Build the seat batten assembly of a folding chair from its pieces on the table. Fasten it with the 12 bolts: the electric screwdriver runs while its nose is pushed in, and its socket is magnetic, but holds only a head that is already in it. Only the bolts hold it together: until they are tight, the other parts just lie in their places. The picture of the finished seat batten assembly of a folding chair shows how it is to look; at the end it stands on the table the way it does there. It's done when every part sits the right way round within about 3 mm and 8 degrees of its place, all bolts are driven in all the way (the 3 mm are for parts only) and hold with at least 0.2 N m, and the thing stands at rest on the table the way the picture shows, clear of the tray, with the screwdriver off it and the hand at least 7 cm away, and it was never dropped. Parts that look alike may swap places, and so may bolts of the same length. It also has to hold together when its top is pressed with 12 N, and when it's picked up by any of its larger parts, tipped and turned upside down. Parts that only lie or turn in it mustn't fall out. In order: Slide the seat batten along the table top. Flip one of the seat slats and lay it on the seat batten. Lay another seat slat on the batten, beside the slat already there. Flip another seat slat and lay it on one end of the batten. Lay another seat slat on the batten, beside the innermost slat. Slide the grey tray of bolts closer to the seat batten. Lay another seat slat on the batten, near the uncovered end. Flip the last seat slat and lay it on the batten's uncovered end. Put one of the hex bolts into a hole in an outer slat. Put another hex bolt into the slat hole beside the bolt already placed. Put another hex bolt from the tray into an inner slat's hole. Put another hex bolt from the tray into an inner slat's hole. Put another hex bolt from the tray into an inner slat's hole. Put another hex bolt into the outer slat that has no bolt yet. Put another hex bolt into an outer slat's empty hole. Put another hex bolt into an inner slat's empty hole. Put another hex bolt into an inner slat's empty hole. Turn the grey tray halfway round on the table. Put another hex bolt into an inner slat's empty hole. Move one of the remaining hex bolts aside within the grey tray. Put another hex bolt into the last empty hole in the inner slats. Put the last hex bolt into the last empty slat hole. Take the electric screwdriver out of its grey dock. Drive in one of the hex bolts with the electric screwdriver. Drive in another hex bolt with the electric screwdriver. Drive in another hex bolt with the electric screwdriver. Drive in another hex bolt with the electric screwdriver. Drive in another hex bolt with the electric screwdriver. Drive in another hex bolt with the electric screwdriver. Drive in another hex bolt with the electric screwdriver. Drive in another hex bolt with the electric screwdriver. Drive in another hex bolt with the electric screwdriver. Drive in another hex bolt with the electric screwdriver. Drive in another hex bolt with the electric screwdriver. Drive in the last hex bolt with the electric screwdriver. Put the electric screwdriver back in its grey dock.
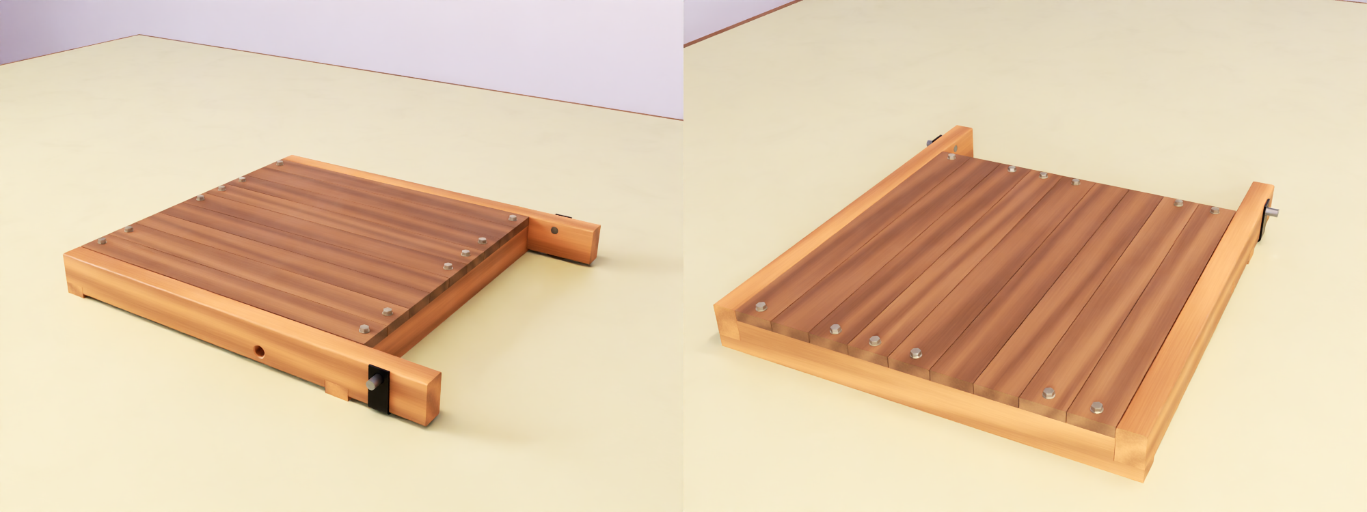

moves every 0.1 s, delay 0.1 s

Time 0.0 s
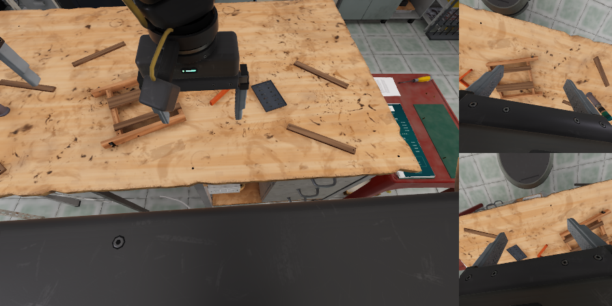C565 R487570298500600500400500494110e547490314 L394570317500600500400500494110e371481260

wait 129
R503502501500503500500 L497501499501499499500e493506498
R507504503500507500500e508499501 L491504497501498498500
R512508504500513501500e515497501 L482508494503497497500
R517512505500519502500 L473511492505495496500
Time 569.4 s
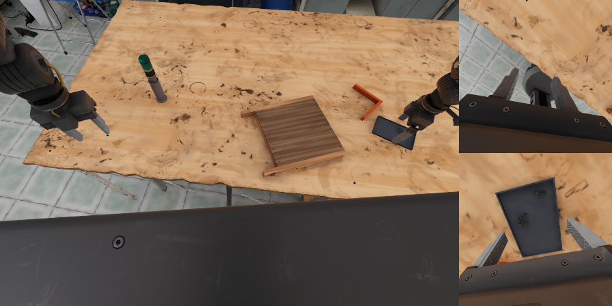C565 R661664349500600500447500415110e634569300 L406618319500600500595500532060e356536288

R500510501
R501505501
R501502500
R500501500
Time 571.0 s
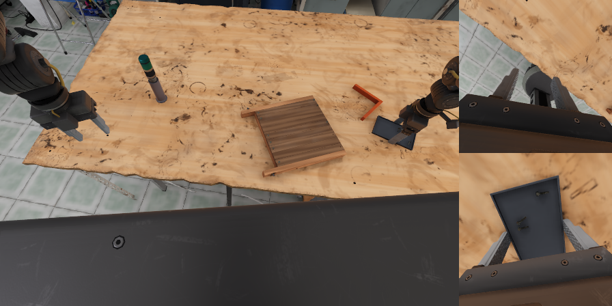C565 R661667349500600500446500416096e631572302 L406618319500600500595500532060e356536288

hold
hold
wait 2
R500499501
R500498501
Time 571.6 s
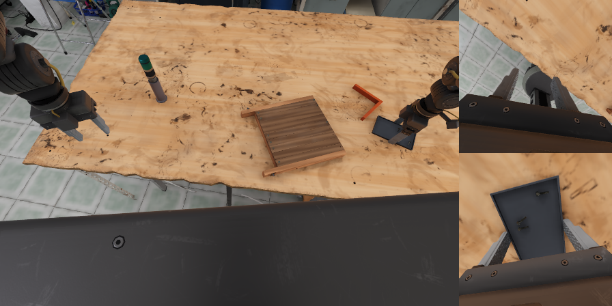C565 R661667349500600500447500416096e631572302 L406618319500600500595500532060e356536289

R500497501
R500496501
R500495500501498501500
R500493500500496501500
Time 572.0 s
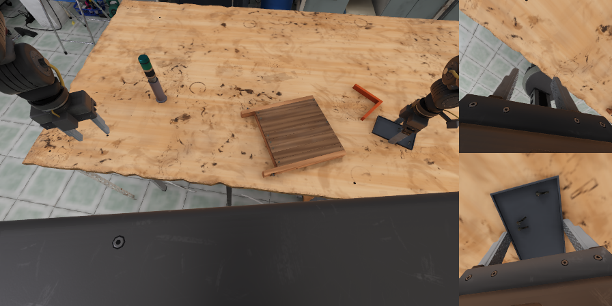C565 R660667349500600499447500415096e631571302 L406618319500600500595501532060e356536288

R500492500500494500500
R499493500500493499500
R499491500501491500500
R500492500501489500500
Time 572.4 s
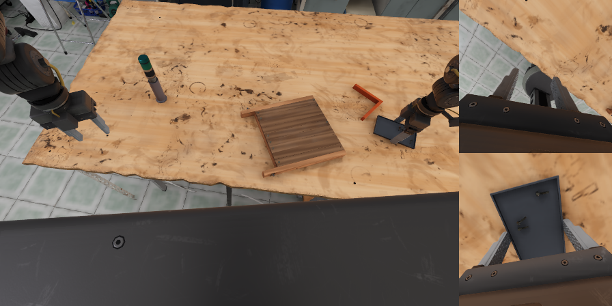C565 R660666349500600499455499411096e632570301 L406618319500600500595501532060e356536288

R500493499500487500500
R499496499500484500500
R499496500500482500500
R500496500500482500500
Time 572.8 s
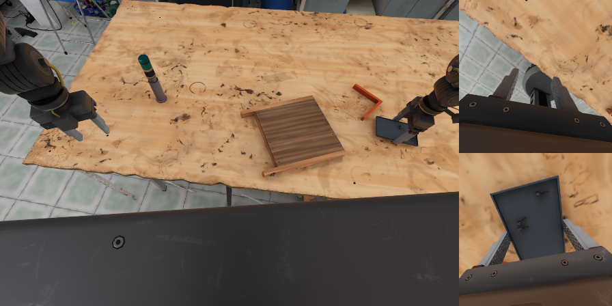C565 R660665349499600500474500403096e633568301 L406618319500600500595501532060e356536288

R500496500500481500500
R500497499500481500500
R500497499500481500500
R500496499500482500500
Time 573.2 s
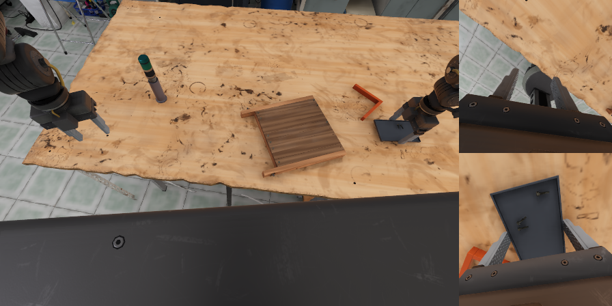C565 R661665349499600500502500400096e633568301 L406618319500600500595501532060e356536288

R499496500500482499500
R499496500500481499500
R499496500500481500500
R500496499500481500500
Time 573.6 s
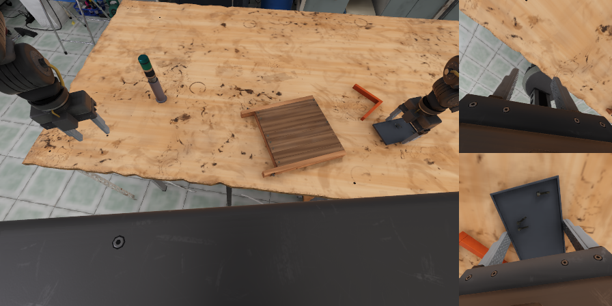C565 R661665349500600499529499404096e633567301 L406618319500600500595501532060e356536288

R499496500500481500500
R500496500500481500500
R499496500500481500500
R499496499501481500500
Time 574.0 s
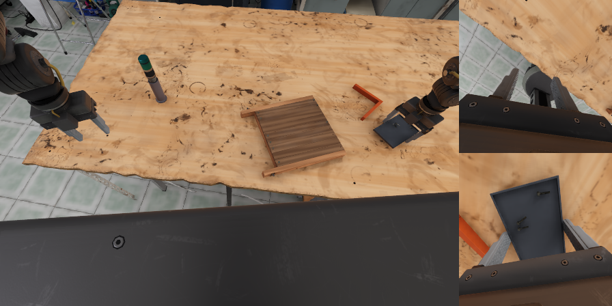C565 R661665349500600499555499416096e633566301 L406618319500600500595501532060e356536288

R499496499501481500500
R499496499500482500500
R499497500500482500500
R500497500500481500500
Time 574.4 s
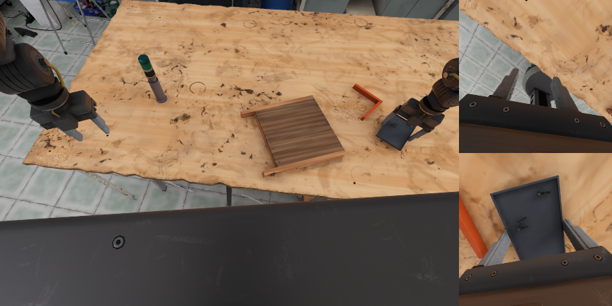C565 R660665349500600500576500435096e634564301 L405618319500600500595501532060e356536288

R500497500500481500500
R500496500500482500500
R499496500500481500500
R499495500500481500500
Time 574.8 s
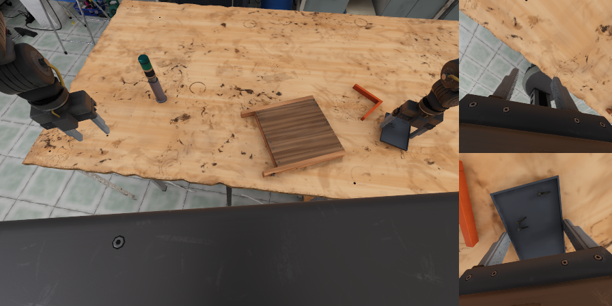C565 R661665349500600500589500455096e634564301 L406618319500600500595501532060e356536288

R499495500500481500500
R500496500500481500500
R499497499500481500500
R499496500500482500500e501501499
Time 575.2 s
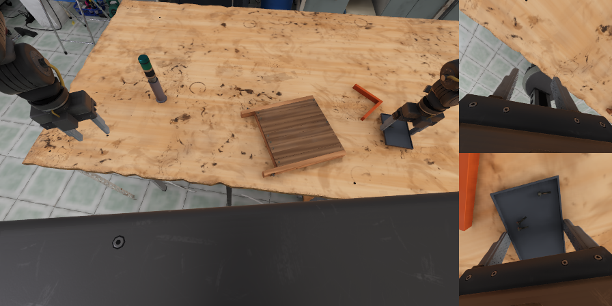C565 R661665349500600499599500486096e633562302 L406618319500600500595501532060e356536288

R500496499500482500500
R500496499500481500500
R500496500501481500500
R499496500501482500500
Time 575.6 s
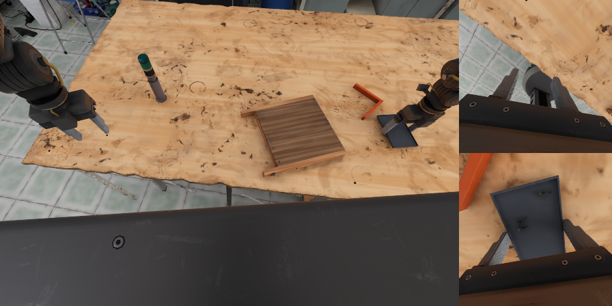C565 R661664349500600499599500510096e634562302 L406617319500600500595501532060e356536288

R499496500500482500500
R499496500500481500500e498503501
R499496500500480500500
R499496498500481500500
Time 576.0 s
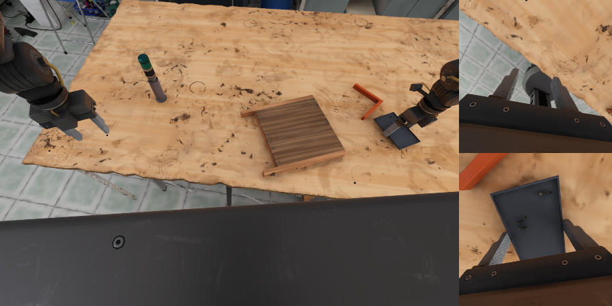C565 R661665350500600500592500540096e633564302 L406618319500600500595501532060e356536288

R499496499500481500500
R499495499500481500500
R499496499500482500500
R499496500500484500500
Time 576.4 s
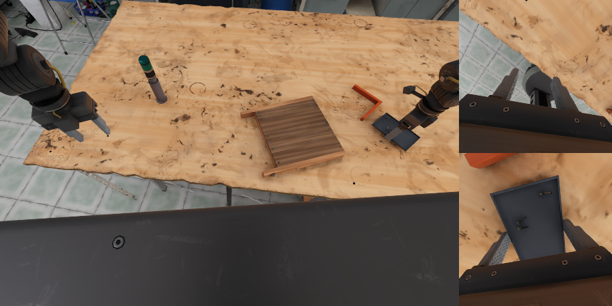C565 R660665349499600500576501564096e634562302 L406619319500600500595501532060e356537288

R500497499500485500500
R500498499500487499500
R500498499500489499500
R500498500500491500500
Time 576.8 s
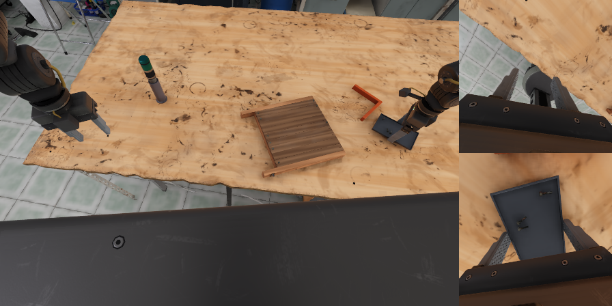C565 R661666349500600500561500579096e633562302 L406619319500600500595501532060e356537288

R499498500501493500500
R499497500501496500500
R499497499500498500500
hold
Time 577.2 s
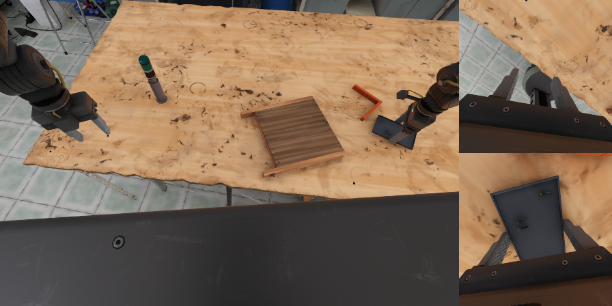C565 R660666349500600500554500584096e633562302 L406619319500600500595501532060e356537288

R500498499500499500500
hold
hold
hold
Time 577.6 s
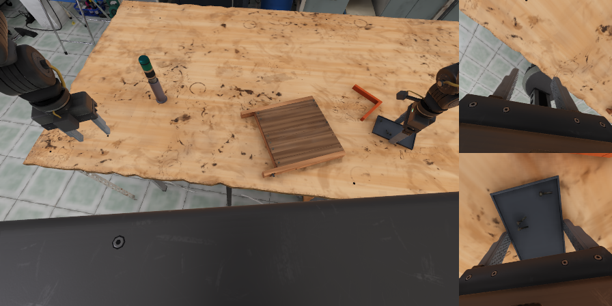C565 R661667349500600500553500585096e633562302 L406619319500600500595501532060e356537288

hold
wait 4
R499498499
R499499499
R499500499
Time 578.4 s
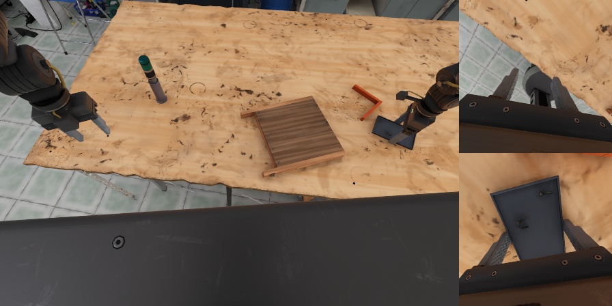C565 R661667349500600500553500585096e633562302 L406619319500600500595501532060e356537288

R499499500
R499496499
hold
R500496500
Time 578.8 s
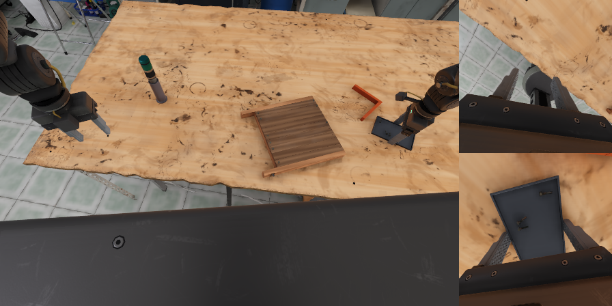C565 R660668349500600500553500585096e633563302 L406619319500600500595501532060e356537288

hold
hold
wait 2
R499499500500500500514
hold
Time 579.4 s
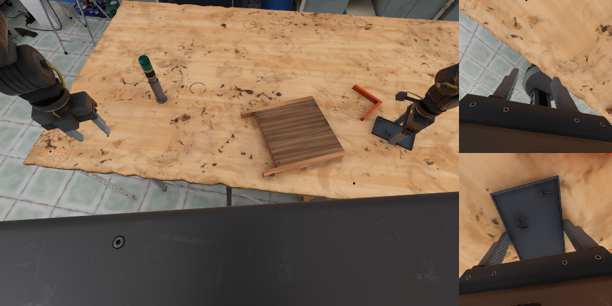C565 R661668349500600500553500585096e633563302 L406619319500600500595501532060e356537288

hold
hold
hold
hold
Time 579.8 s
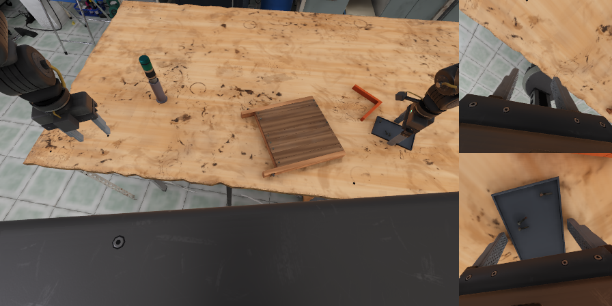C565 R661667349500600500553500585110e633563303 L406619319500600500595500532060e356537289

hold
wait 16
R500499500
R501496499
R501492499
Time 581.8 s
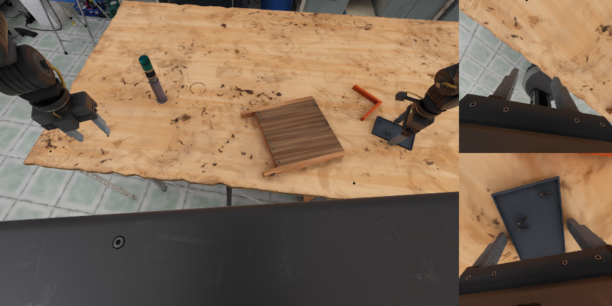C565 R661667349500600500553500585110e633563303 L406619319500600500595500532060e356537289

R499488500502503500500
R497485501504506501500e513491486
R496484503507511501500
R494485503510516502500
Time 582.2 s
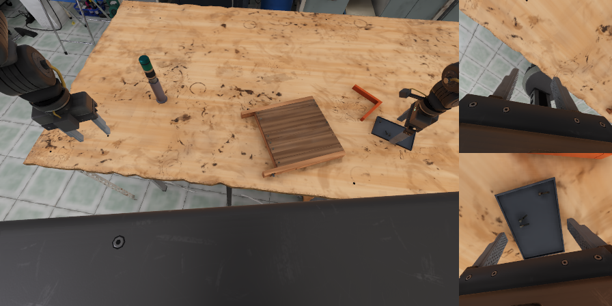C565 R660663350500600503557498582110e637560299 L406619319500600500595500532060e356537288

R492488506513521502500
R492489507516525503500
R492491507518527503500
R492491507518528504500
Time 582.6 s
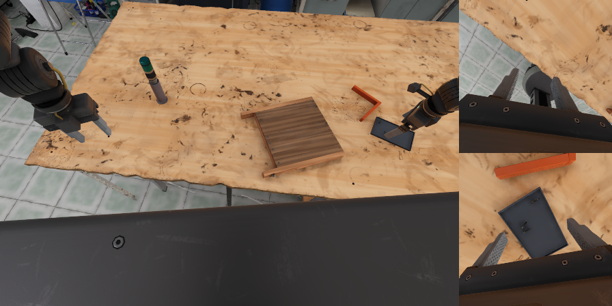C565 R657659352501598520578487562110e646558286 L406620319500600500595500532060e356538289

R492492507518527504500
R493493507518527503500
R494493507518528503500
R494493507518527503500
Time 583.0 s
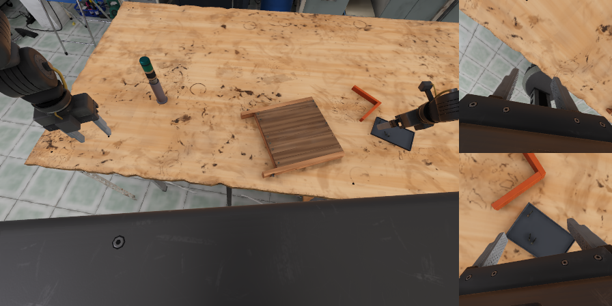C565 R654655355511588545596479516110e652558272 L406620319500600500595500532060e356538289

R494493507518527503500
R494492506518527503480
R494492505518527503500
R494493504517527503460
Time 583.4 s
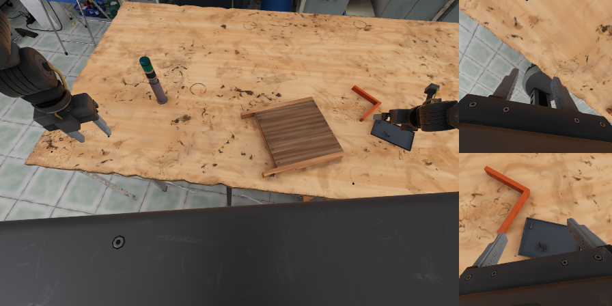C565 R652652358529576559595485473098e652560270 L406620319500600500595500532060e356538289

R495494504515524503463
R496494504514520502460e495506514
R497495503510515501466
R498496502507510500500
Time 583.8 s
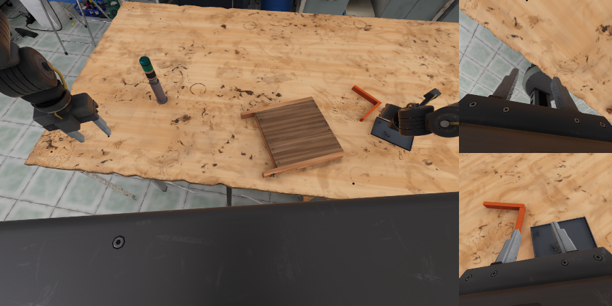C565 R650648359546564561581498441041e651561275 L406618319500600500595500532060e356537288

R499498500503505500500
R500501499501502500500
R500500500
hold
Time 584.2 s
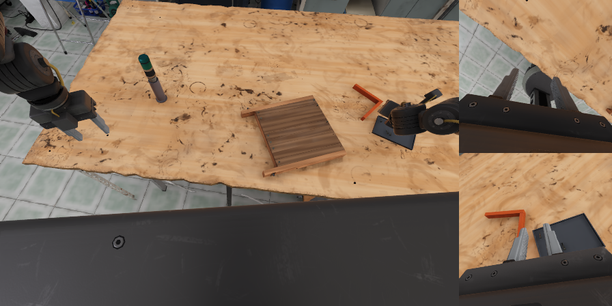C565 R650647360550562561577501436028e650561276 L406618319500600500595500532060e356536288

hold
hold
R500495500 L500496500
R500488500e500488499 L500488500e500486501
R500480500e499478500 L500479500e500477501
